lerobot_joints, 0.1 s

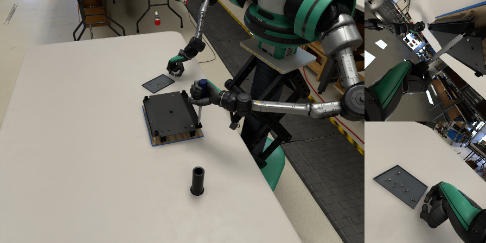R joints -9 68 -36 127 4 -79 131, 315 -326 16, 17 12 -98, 43 -90 -4, 0, tips 18 37 107, 19 57 108, 6 43 74, -10 40 66, -21 39 60. L joints 24 58 -50 114 -34 17 -10, 474 66 207, 89 -44 -7, 45 89 13, 0, tips 35 -64 103, 20 -38 67, 5 -37 67, -10 -33 63, -22 -31 60. Torso joints 310. Base. Camera 865 750 819, -36 -64 -68, -88 48 1
{"right_j1.pos": -9.2, "right_j2.pos": 68.2, "right_j3.pos": -36.3, "right_j4.pos": 126.9, "right_j5.pos": 3.5, "right_j6.pos": -79.1, "right_j7.pos": 130.8, "right_grip.pos": 0, "right_thumb_x.pos": 17.5, "right_thumb_y.pos": 37.0, "right_thumb_z.pos": 106.6, "right_index_x.pos": 18.6, "right_index_y.pos": 57.2, "right_index_z.pos": 107.8, "right_middle_x.pos": 6.5, "right_middle_y.pos": 43.2, "right_middle_z.pos": 73.9, "right_ring_x.pos": -10.2, "right_ring_y.pos": 40.0, "right_ring_z.pos": 65.9, "right_little_x.pos": -21.1, "right_little_y.pos": 39.2, "right_little_z.pos": 59.6, "left_j1.pos": 24.4, "left_j2.pos": 58.5, "left_j3.pos": -50.3, "left_j4.pos": 113.8, "left_j5.pos": -33.7, "left_j6.pos": 17.0, "left_j7.pos": -9.7, "left_grip.pos": 0, "left_thumb_x.pos": 35.0, "left_thumb_y.pos": -63.9, "left_thumb_z.pos": 102.6, "left_index_x.pos": 20.1, "left_index_y.pos": -38.0, "left_index_z.pos": 67.3, "left_middle_x.pos": 5.5, "left_middle_y.pos": -36.8, "left_middle_z.pos": 67.2, "left_ring_x.pos": -9.7, "left_ring_y.pos": -33.1, "left_ring_z.pos": 62.9, "left_little_x.pos": -22.0, "left_little_y.pos": -31.5, "left_little_z.pos": 60.2, "t1.pos": 309.6, "forward.pos": 0.0, "left.pos": 0.0, "turn_left.pos": 0.0}

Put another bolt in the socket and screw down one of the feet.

{"right_j1.pos": -9.2, "right_j2.pos": 68.2, "right_j3.pos": -36.3, "right_j4.pos": 126.9, "right_j5.pos": 3.5, "right_j6.pos": -79.1, "right_j7.pos": 130.8, "right_grip.pos": 0, "right_thumb_x.pos": 17.4, "right_thumb_y.pos": 36.5, "right_thumb_z.pos": 106.6, "right_index_x.pos": 18.3, "right_index_y.pos": 57.4, "right_index_z.pos": 108.4, "right_middle_x.pos": 6.4, "right_middle_y.pos": 43.3, "right_middle_z.pos": 74.1, "right_ring_x.pos": -10.3, "right_ring_y.pos": 40.4, "right_ring_z.pos": 65.9, "right_little_x.pos": -20.8, "right_little_y.pos": 39.3, "right_little_z.pos": 59.7, "left_j1.pos": 24.9, "left_j2.pos": 58.4, "left_j3.pos": -50.8, "left_j4.pos": 113.7, "left_j5.pos": -33.9, "left_j6.pos": 16.9, "left_j7.pos": -9.2, "left_grip.pos": 0, "left_thumb_x.pos": 34.6, "left_thumb_y.pos": -65.0, "left_thumb_z.pos": 101.7, "left_index_x.pos": 20.2, "left_index_y.pos": -45.0, "left_index_z.pos": 58.4, "left_middle_x.pos": 5.2, "left_middle_y.pos": -46.1, "left_middle_z.pos": 58.7, "left_ring_x.pos": -11.2, "left_ring_y.pos": -44.0, "left_ring_z.pos": 52.9, "left_little_x.pos": -22.0, "left_little_y.pos": -41.4, "left_little_z.pos": 48.1, "t1.pos": 309.6, "forward.pos": 0.0, "left.pos": 0.0, "turn_left.pos": 0.0}
